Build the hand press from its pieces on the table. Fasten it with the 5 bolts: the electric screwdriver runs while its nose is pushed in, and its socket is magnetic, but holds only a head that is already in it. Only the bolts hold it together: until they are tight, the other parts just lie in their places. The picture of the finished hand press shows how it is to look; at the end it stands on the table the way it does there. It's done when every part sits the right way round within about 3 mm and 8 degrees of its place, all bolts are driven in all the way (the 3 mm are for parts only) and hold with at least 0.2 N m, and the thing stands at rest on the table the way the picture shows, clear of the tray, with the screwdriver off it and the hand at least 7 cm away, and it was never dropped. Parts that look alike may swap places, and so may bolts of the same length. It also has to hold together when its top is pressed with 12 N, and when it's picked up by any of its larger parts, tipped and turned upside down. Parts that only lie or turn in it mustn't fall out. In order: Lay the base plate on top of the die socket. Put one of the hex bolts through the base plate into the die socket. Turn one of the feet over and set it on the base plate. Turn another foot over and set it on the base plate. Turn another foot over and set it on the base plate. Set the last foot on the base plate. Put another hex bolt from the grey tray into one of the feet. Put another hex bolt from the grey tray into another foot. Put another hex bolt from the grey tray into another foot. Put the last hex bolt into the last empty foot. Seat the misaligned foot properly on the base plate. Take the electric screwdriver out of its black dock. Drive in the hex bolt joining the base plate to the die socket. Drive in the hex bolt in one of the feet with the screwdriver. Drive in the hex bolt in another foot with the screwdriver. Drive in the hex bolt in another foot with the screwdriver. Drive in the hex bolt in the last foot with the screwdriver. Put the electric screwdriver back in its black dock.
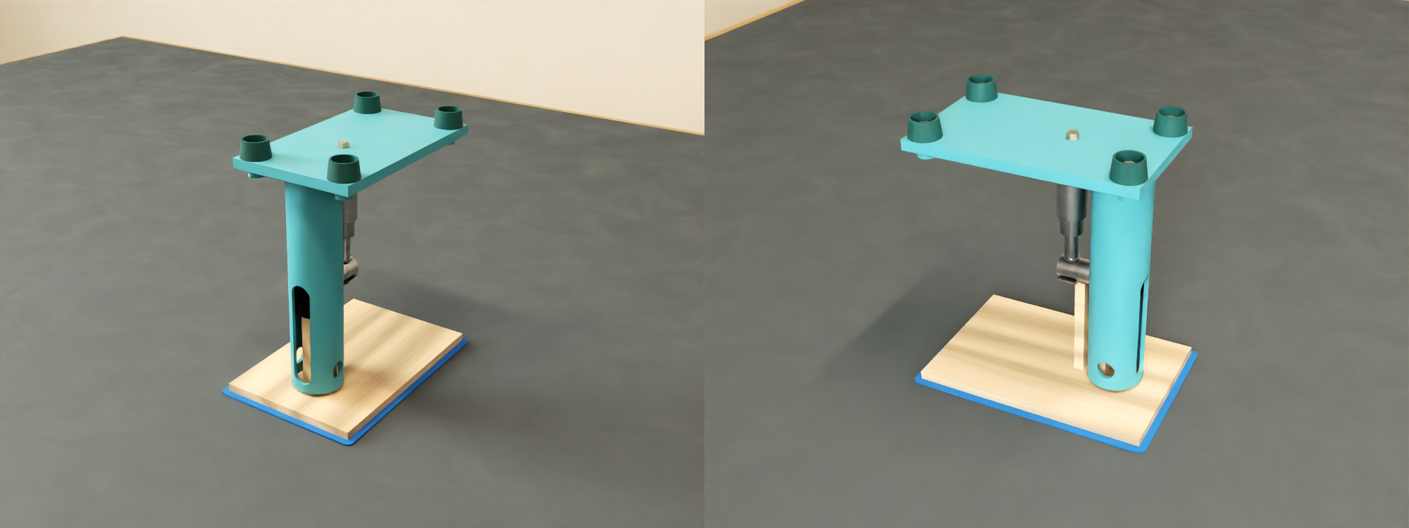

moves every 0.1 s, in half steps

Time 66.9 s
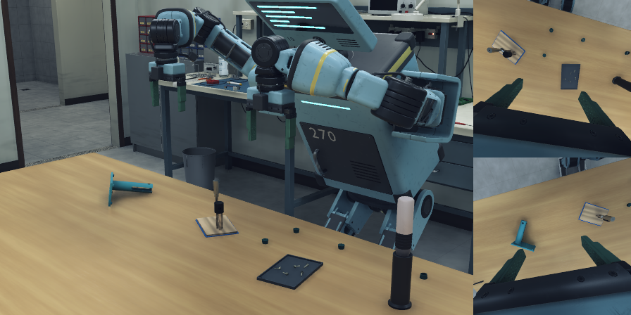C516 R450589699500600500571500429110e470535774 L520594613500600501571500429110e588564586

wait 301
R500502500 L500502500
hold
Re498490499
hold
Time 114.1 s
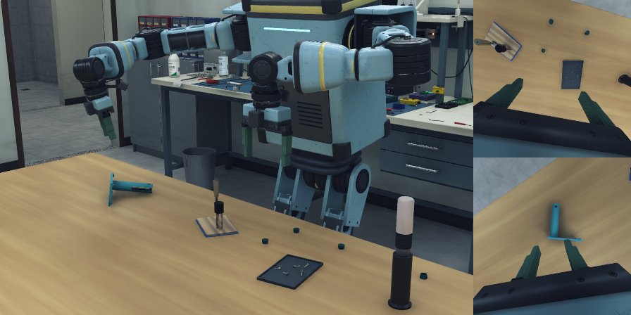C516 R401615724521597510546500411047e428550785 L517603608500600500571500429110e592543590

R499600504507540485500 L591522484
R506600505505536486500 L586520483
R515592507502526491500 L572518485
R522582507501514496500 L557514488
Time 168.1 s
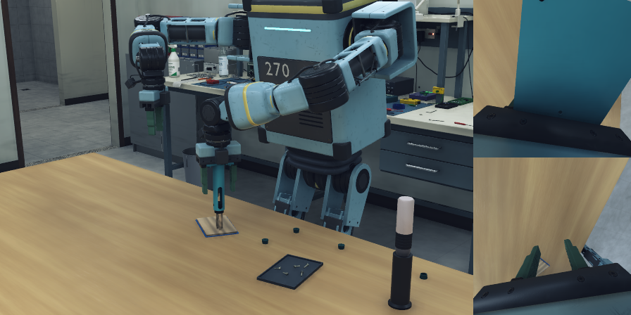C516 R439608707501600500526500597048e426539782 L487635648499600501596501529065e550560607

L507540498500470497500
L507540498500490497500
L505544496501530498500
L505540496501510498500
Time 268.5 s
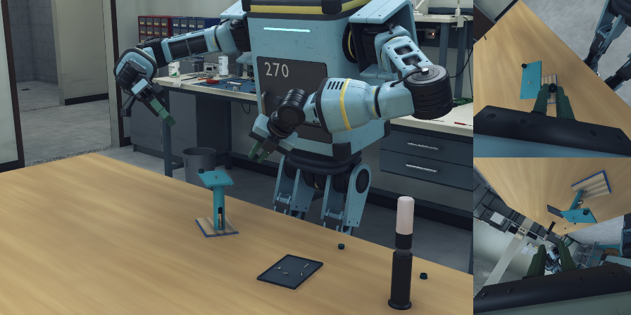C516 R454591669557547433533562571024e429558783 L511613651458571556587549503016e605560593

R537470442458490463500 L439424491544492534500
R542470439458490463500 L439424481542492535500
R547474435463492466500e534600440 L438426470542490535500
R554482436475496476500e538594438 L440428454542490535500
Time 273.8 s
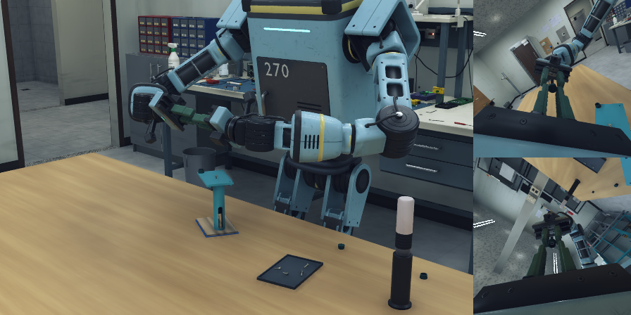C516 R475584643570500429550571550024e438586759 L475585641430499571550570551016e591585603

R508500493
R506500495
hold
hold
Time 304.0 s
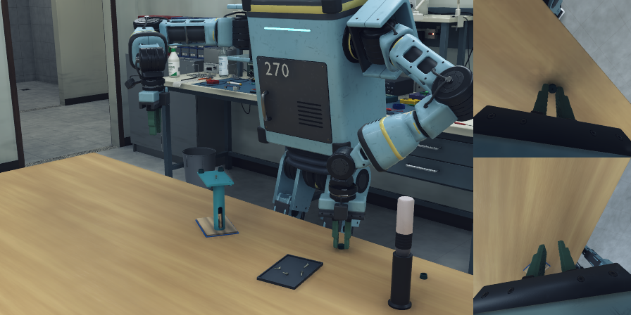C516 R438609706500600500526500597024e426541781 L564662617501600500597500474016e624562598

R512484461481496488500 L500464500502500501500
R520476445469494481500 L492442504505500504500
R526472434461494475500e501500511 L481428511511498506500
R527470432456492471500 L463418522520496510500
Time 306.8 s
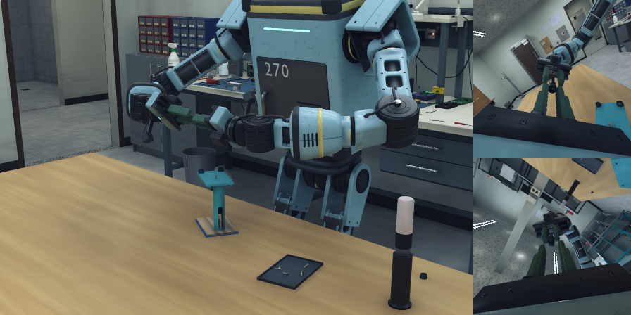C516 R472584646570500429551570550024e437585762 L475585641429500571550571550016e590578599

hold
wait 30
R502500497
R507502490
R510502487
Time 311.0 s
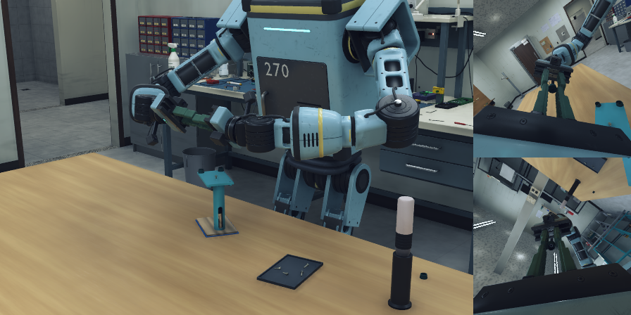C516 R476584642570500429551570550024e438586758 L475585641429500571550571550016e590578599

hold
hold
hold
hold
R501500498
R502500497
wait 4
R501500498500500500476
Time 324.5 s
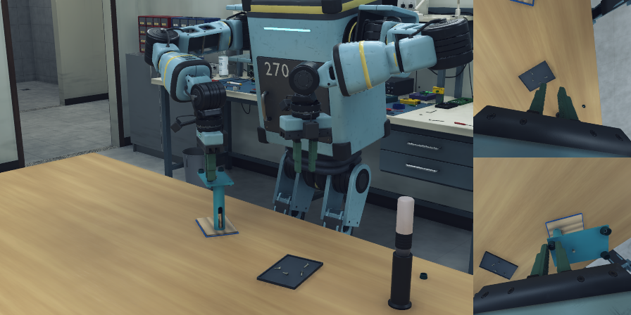C516 R482625643501600500474500597014e446546707 L539609604500600500597500526024e613535592

R497508500
R500508500
R500506500
R500506500
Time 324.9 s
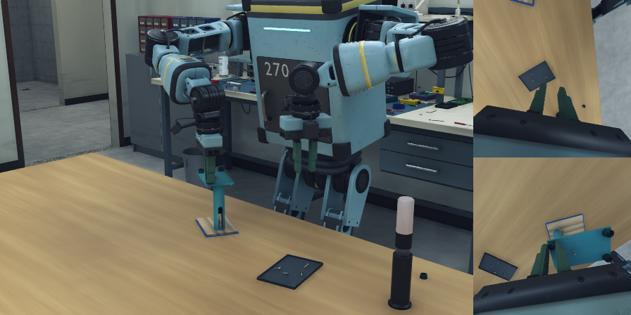C516 R482626643501600500474500597014e446547707 L539609604500600500597500526024e613535592

hold
hold
hold
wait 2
R500502500500500500514
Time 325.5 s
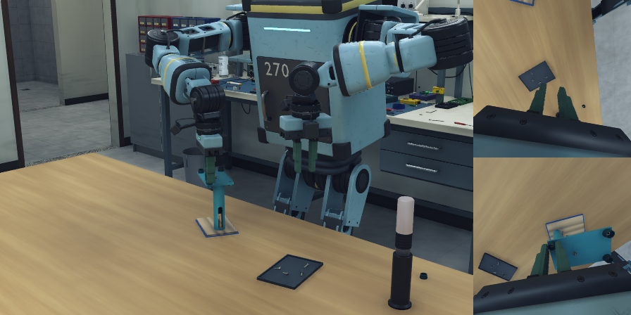C516 R482627643500600500474500597014e446547707 L539609604500600500597500526024e613535592

R500502500500500500510
hold
hold
hold
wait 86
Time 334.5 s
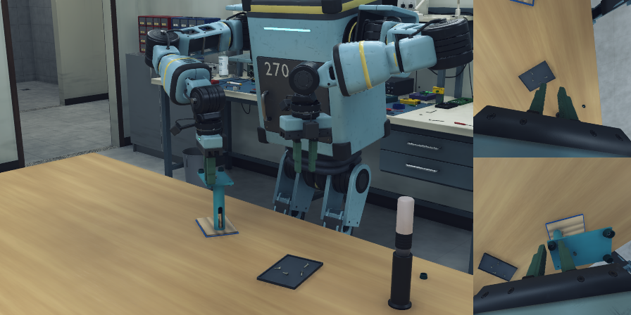C516 R482627643500600500474500597024e446547707 L539609604500600500597500526024e613535592

R500492500 L509502495500500500505
R500476500 L528506486
R500458503 L550512478
R497442508500504500500e488460509 L570518471
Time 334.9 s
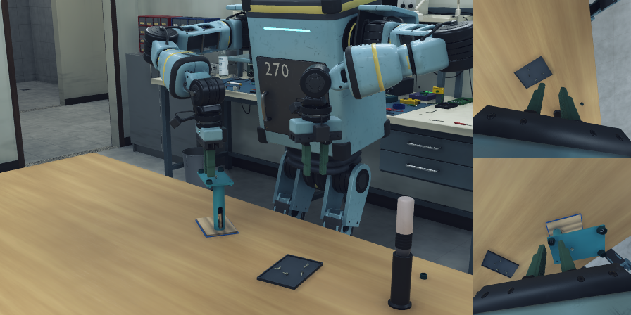C516 R482622644500600500474500597024e445544708 L545610602500600500597500526029e620536593

R486436522500508500500 L584522463
R473440542500510500500 L589526460
R459450560500514500500 L587528459
R451462573501516498500 L589532460
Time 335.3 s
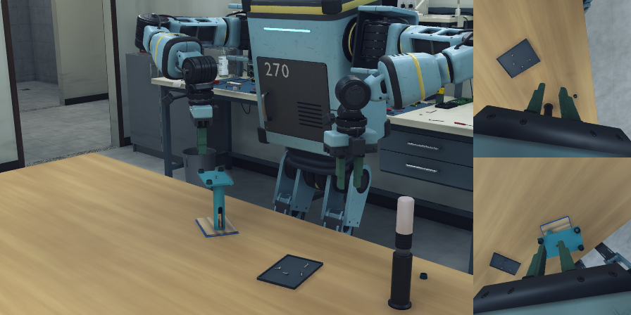C516 R475608654500600499484501599024e438536716 L566616592500600500597500526029e638540601

R446476580501518498500e457476583 L589534460500500500504
R446484580502520501500 L588536461
R443490580502522501500 L586540460
R445498581501522498500 L582546462
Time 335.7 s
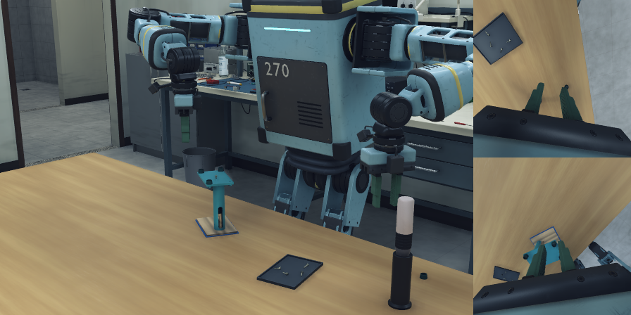C516 R463605671500600500499500600024e429532735 L585625584499600501597500526033e651543611

R443500580501522498500e474496593 L578550464
R442504579502522501500 L577556466
R443506577502522501500 L569566470500500500503
R443508580500520500500 L555578474
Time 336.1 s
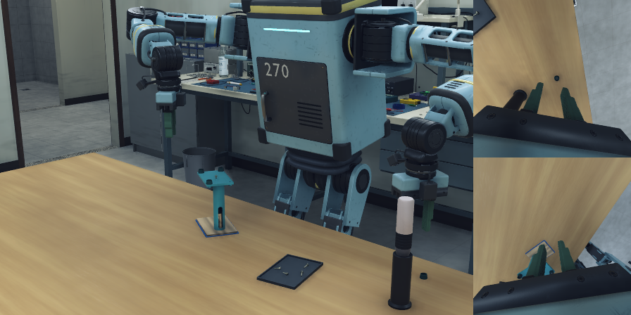C516 R451606688500600500515500599024e425532756 L601638577499600501597501526036e656544615

R446510580500518500500e500504596 L536584482498500499494
R445512579500514500500 L517584491
R453508567500510500500 L505572496
R464508553503508500500 L500554500
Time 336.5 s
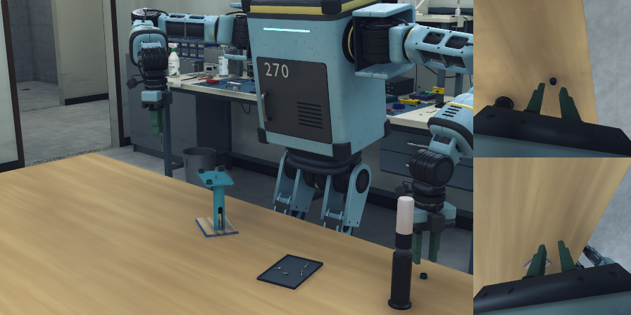C516 R440608704501600499525501597024e425534776 L604655575500600500597500526030e649546609

R477506533 L500532500
hold
hold
R500500500 L500500500
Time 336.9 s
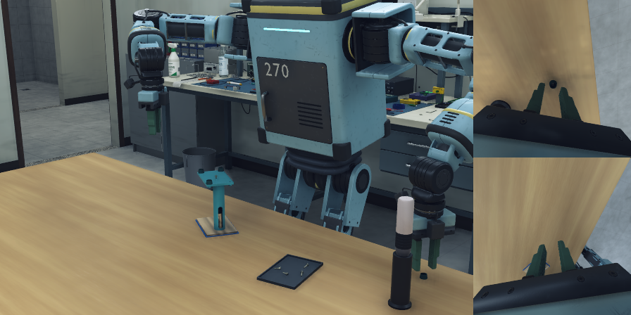C516 R438609707500600500526500597024e426535780 L604657575500600500597500526030e647547607

hold
hold
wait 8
L501504498500500500503
L502514497
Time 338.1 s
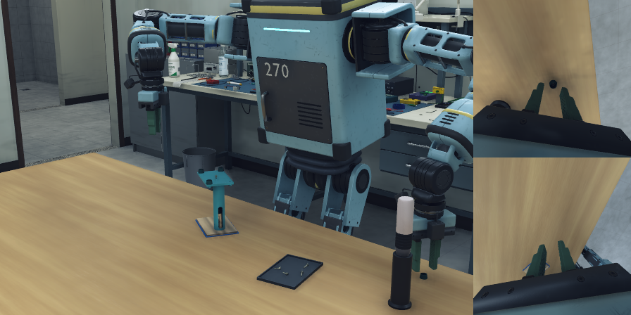C516 R438609707500600500526500597024e426535780 L604658575500600500597500526033e647547607

L502522497500500500495
L503524500
L501518498
hold
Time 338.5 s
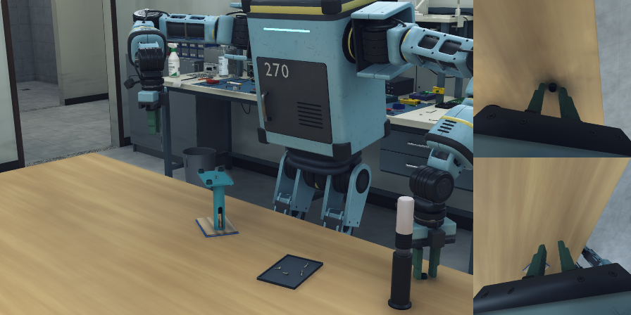C516 R438609707500600500526500597024e426535780 L605663575500600500597500526028e644548605

hold
L500500500500500500472
hold
hold
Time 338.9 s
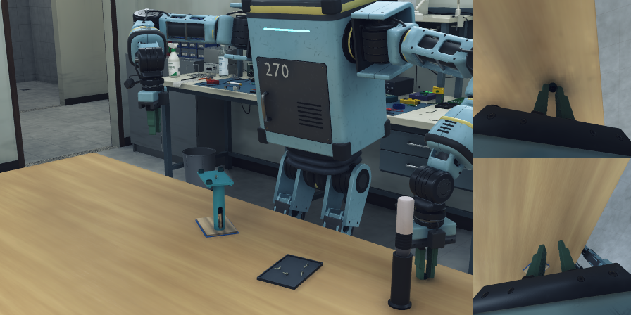C516 R438609707500600500526500597024e426535780 L605662575500600500597500526015e644548605

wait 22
L500498500
L500486500
L498470499
L495450504500502500500
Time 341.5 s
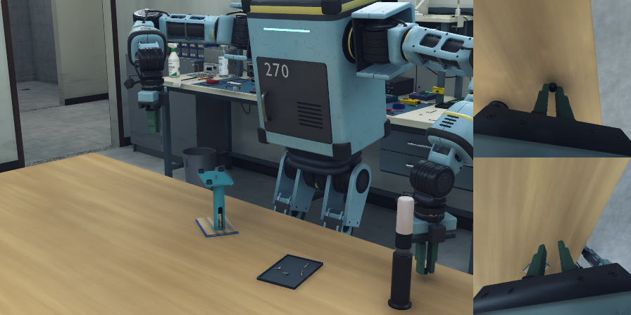C516 R438609707500600500526500597024e426535780 L605658575500600500597500526015e646547606

L485434509500504500500
L467424520500508500500
L450426532502512501500
L437432542501516498500
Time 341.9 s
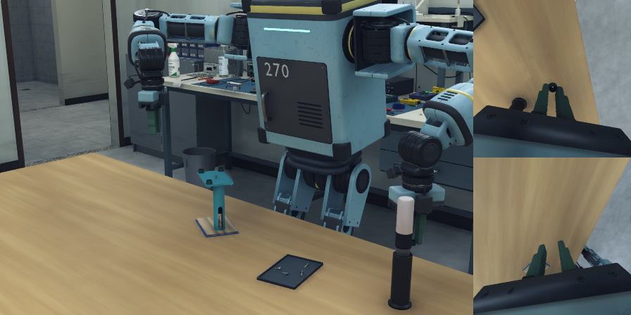C516 R438609707500600500526500597024e426535780 L597642580499600500598501519015e652544612

L432440546501518498500
L425444548500520500500
L423448551502520501500
L423454551502520501500
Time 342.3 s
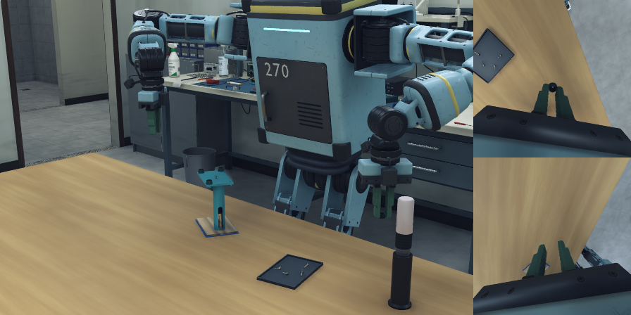C516 R438609707500600500526500597024e426535780 L580630591500600500600500504015e650544609

L423456551500522500500
L421458550500524500500
L419462549500526500500
L418464551503526500500
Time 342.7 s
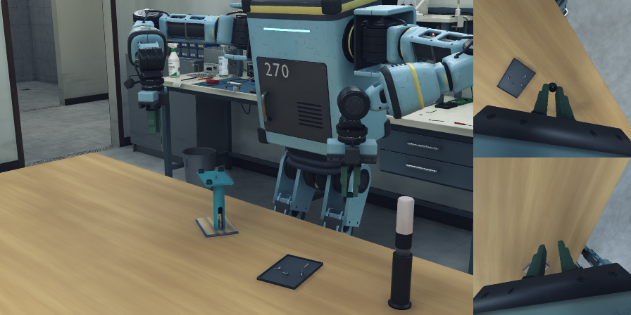C516 R438609707500600500526500597024e426535780 L563621601500600500599500486015e639544602

L418466551503526500500e420490459
L417468552500526500500
L419468553500526500500
L419472556502526501500
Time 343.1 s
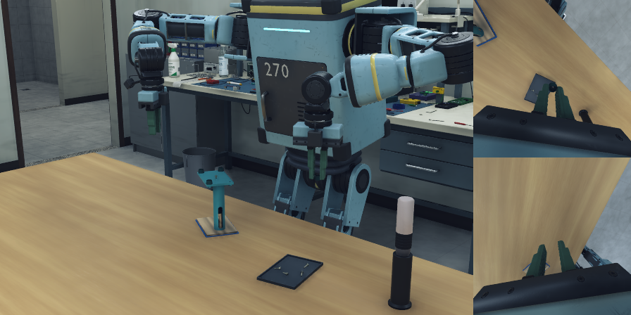C516 R438609707500600500526500597024e426535780 L545614613500600501594500467015e620542593

L419474556502526501500
L417476555500524500500e393486485
L415478555500524500500
L413480554500524500500
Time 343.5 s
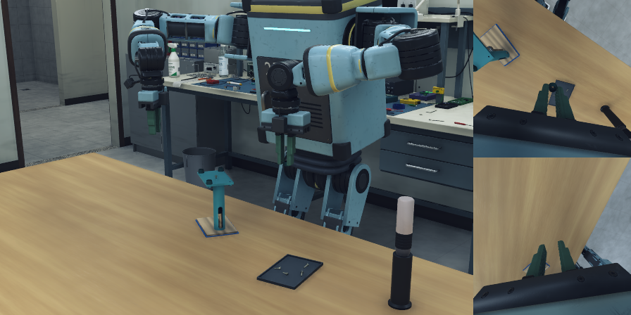C516 R438609707500600500526500597024e426535780 L527609625501600501587500450015e597540590

L415486555500522500500
L415488555500522503500
L416492554500520503500e400494522
L416500554500518500500
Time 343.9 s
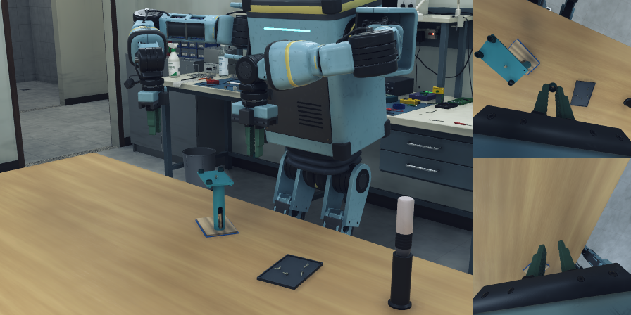C516 R438609707500600500526500597024e426535780 L509607637500600500578500437015e574539593

L419510553500516500500
L429528546502512501500
L445544536500510503500
L469558521
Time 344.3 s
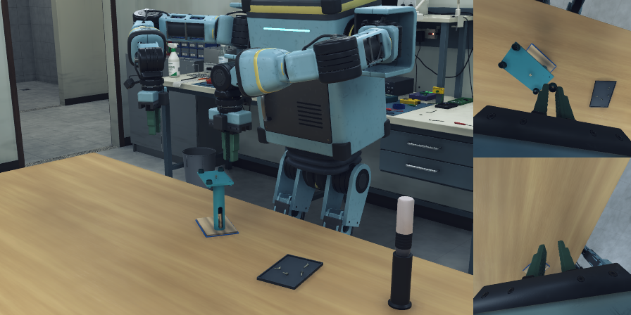C516 R438609707500600500526500597024e426535780 L495614646500600501571500430015e556543600

L487562507499504502500
L497556500500502500500
L500544500
L500524500
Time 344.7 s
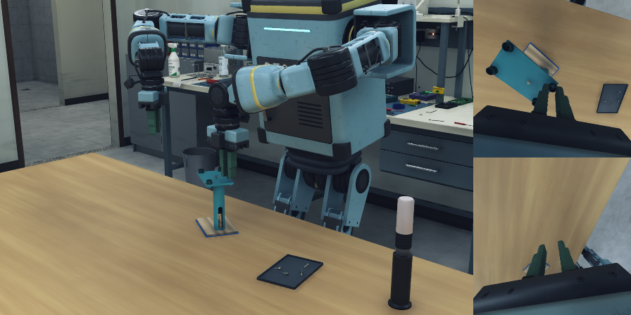C516 R438609707500600500526500597024e426535780 L494625646501600501571500429015e554550602

L500508500
hold
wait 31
L500502500
L500504500
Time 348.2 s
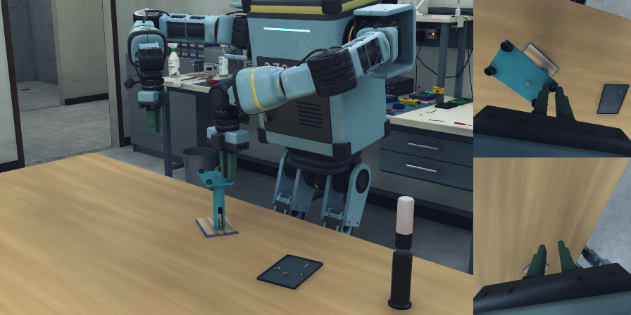C516 R438609707500600500526500597024e426535780 L494625646500600501571500429015e554550602

L498508499
L498508499
L500506500
L500506500
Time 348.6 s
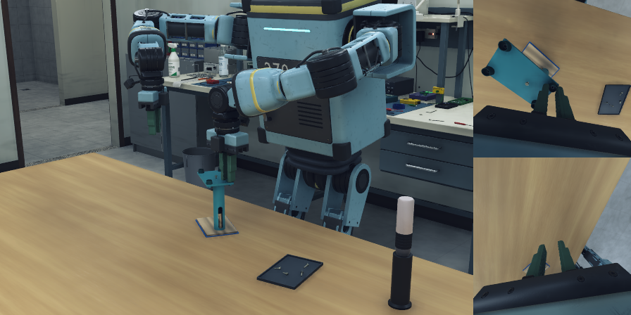C516 R438609707500600500526500597024e426535780 L493627646500600501571500429015e554551602

L500506500
hold
hold
hold
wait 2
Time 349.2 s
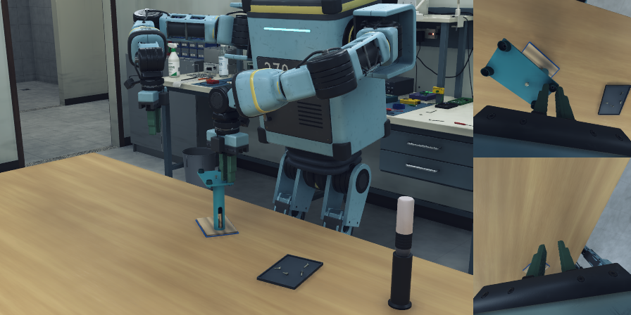C516 R438609707500600500526500597024e426535780 L493627646500600501571500429015e554551602

L500504500500500500514
L500504500500500500509
hold
hold
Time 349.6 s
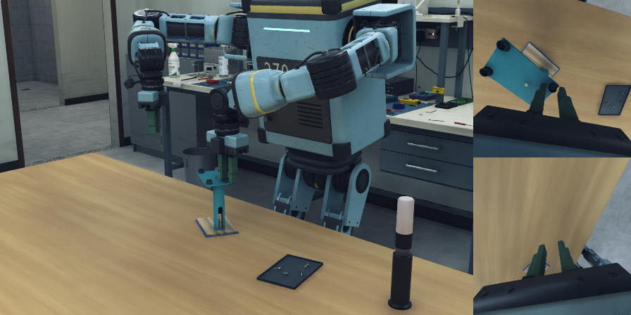C516 R438609707500600500526500597024e426535780 L493628646500600501571500429024e553552602

L502500501
hold
hold
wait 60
L500494500
